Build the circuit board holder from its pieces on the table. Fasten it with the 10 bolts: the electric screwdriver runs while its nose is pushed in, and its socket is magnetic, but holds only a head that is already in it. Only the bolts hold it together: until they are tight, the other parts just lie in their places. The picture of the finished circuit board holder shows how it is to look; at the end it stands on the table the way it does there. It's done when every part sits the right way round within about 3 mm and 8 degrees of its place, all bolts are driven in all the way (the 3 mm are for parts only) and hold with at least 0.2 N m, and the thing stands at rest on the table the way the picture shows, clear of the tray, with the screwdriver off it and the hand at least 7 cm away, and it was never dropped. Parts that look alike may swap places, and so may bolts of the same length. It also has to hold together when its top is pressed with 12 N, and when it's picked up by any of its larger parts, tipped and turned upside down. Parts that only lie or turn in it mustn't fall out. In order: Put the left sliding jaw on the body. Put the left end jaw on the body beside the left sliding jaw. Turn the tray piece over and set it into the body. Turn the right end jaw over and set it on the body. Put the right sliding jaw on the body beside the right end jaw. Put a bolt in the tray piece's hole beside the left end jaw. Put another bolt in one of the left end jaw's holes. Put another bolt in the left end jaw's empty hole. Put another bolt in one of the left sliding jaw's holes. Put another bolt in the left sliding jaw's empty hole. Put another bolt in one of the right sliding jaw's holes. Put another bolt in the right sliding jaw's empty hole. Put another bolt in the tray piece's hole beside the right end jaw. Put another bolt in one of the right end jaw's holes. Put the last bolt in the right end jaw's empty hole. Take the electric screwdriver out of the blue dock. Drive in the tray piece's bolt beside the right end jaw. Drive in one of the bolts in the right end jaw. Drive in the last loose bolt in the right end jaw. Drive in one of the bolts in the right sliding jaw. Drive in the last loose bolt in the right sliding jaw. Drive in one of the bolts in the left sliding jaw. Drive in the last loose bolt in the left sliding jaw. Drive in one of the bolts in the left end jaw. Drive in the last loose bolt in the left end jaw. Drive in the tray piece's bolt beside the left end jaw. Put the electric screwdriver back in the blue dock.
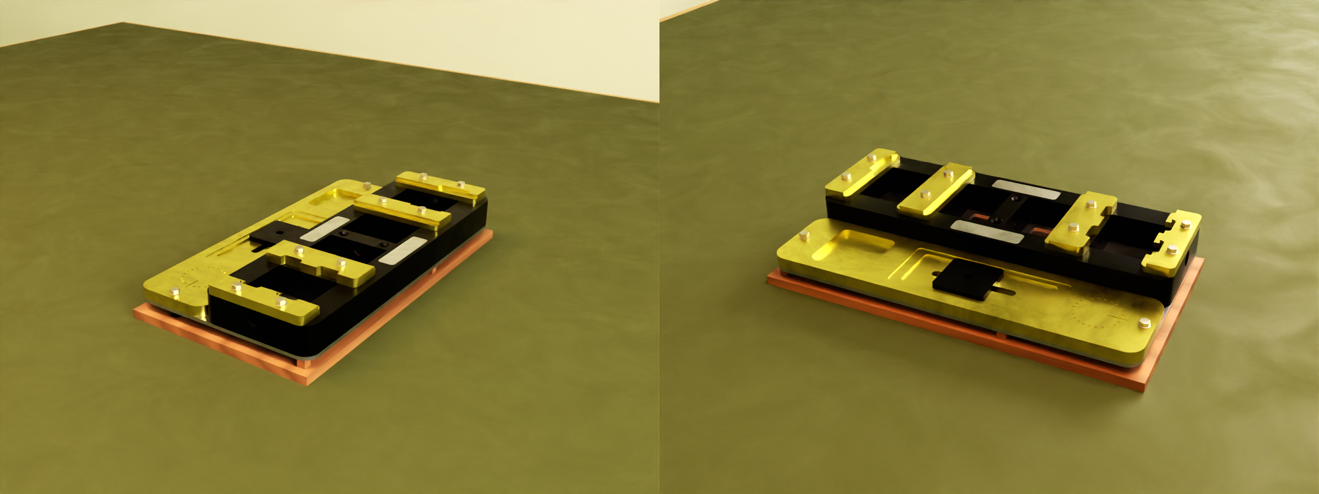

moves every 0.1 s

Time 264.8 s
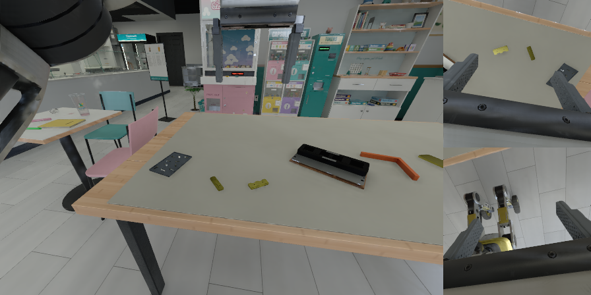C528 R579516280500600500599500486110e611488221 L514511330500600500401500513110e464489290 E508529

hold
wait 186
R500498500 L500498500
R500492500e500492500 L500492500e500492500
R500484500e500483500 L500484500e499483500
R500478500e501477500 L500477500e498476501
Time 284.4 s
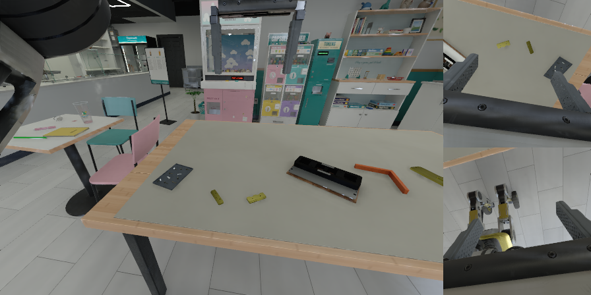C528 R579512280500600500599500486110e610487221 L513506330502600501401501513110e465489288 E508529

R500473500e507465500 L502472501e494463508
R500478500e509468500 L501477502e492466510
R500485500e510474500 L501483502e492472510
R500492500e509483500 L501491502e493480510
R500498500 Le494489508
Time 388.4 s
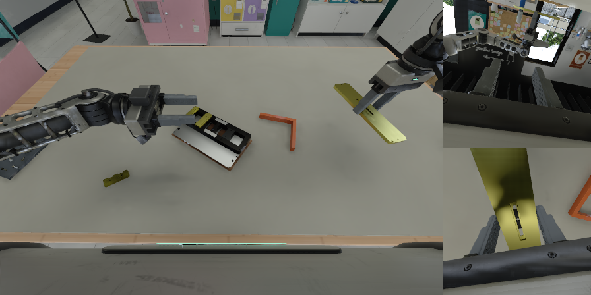C556 R602583337492600500404492474054e623534267 L486564315600500502498500600048e381551263 E500557

R453483490499503520500
R448490489499503521500
R447492489499503522500
R446492489498503522500
R446491490498503522500
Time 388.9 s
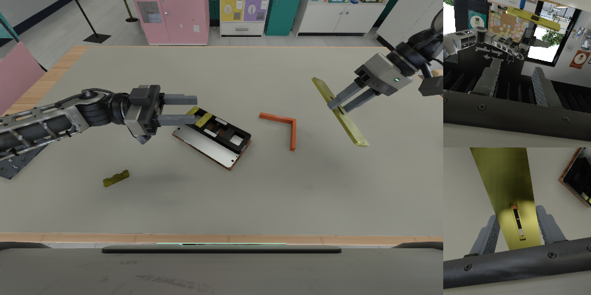C556 R574578331455589499413455481054e625536264 L486564315600500502498500600048e381551263 E500557

R446492490499503522500
R446493489498503522500
R447492489498503522500
R447491490498503522500e500505499
R448491490497503522500
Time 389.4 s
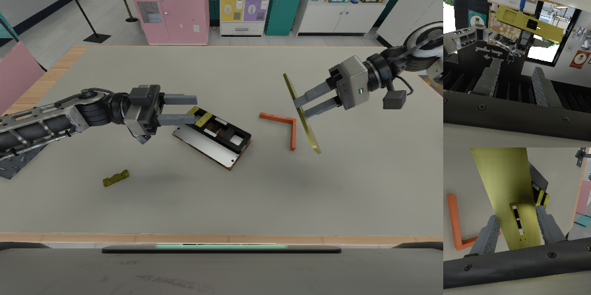C556 R546573325424565499436424487054e625538263 L486563315600500502498500600048e381550263 E500557

R449490490497503522500
R450490489497502522500
R450490488497502522500
R450491489497502522500
R450491491497501522500
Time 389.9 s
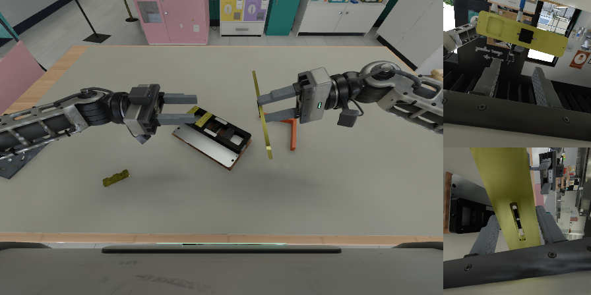C556 R520568318405530498470405495054e622547266 L486563315600500502498500600048e381550263 E500557

R451490492497501521500
R453488491497501520500
R462490491497501516500
R473494493498500512500
R485497496499500507500
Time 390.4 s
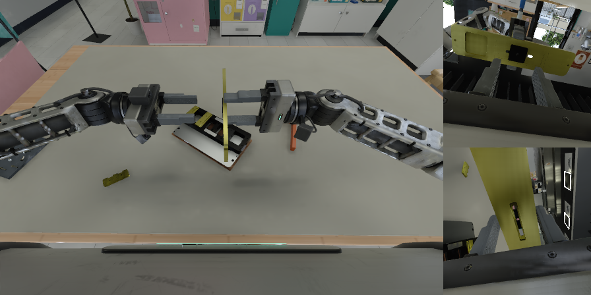C556 R500563314400501498499400500054e613562271 L486563315600500502498500600048e381551263 E500557

hold
hold
hold
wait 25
L502500500
L510500500
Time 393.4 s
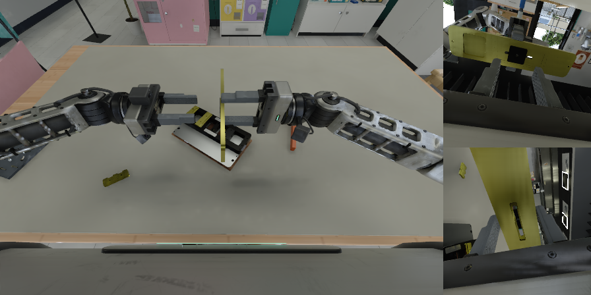C556 R499563314400500498500400500054e612563271 L486563315600500502498500600048e381551263 E500557

L519499500500500499500
L522499500
R500499500 L520499499
L516500499
L514500500
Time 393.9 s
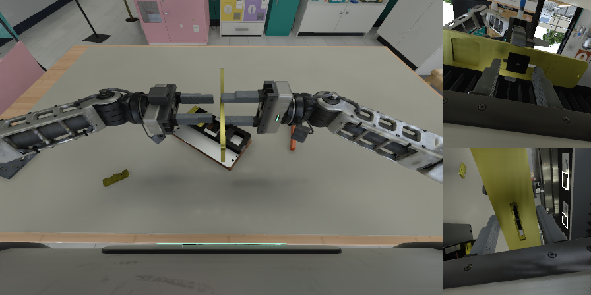C556 R499563314400500498500400500054e612563271 L496563315600499502498500600048e385554269 E500557

L511500501
L508500501
L505500501
L504500500
L503500500
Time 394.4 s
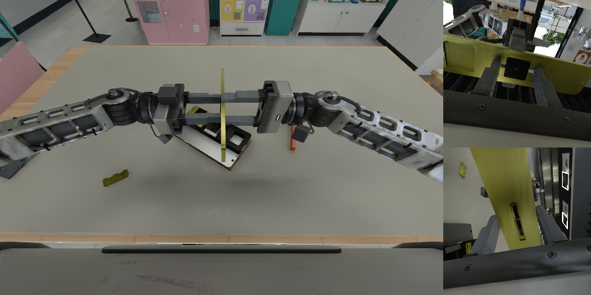C556 R500563314400501498499400500054e612563271 L500563316600499502498500600048e387555272 E500557

hold
hold
L502500500500499499474
hold
L501499501500499500500
